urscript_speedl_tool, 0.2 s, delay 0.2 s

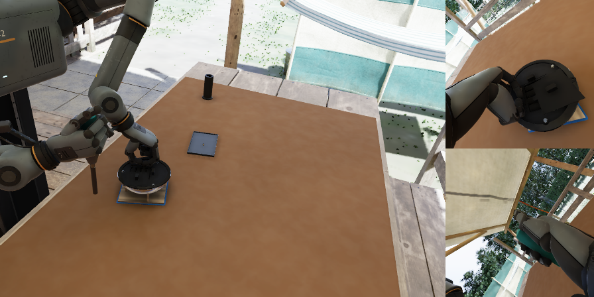R -219 394 703, 44 -33 84, 84 -17 -51, 0, tips 69 94 78, 24 36 85, 6 25 71, -12 22 63. L -174 656 874, -7 100 -3, -96 -8 -25, 0, tips 16 -37 107, 24 -52 109, 6 -45 65, -13 -42 58. Base. Camera 1478, 6 55 83, 99 -10 0

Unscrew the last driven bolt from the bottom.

speedl(in_tool([0.000, 0.000, 0.000, 0.00, 0.00, 0.00]), a=5) # right
rq_move(255) # right
set_thumb([0.000, 0.000, 0.000]) # right
set_index([0.000, 0.000, 0.000]) # right
set_middle([0.000, 0.000, 0.000]) # right
set_ring([0.000, 0.000, 0.000]) # right
speedl(in_tool([-0.004, 0.005, 0.000, 0.00, 0.00, -1.16]), a=5) # left
rq_move(255) # left
set_thumb([0.000, 0.000, 0.000]) # left
set_index([0.000, 0.000, 0.000]) # left
set_middle([0.000, 0.000, 0.000]) # left
set_ring([0.000, 0.000, 0.000]) # left
set_base([0.000, 0.000, 0.00])
